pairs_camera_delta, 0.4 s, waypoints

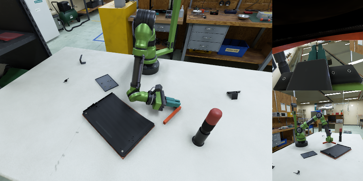R 201 64 646, 97 21 16, 3 -69 73, 6. Camera 542, -2 -73 -69

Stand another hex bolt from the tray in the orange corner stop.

position x=+2 y=+7 z=+8 rotation rx=+0.2 ry=-0.1 rz=-0.6 grip=-3
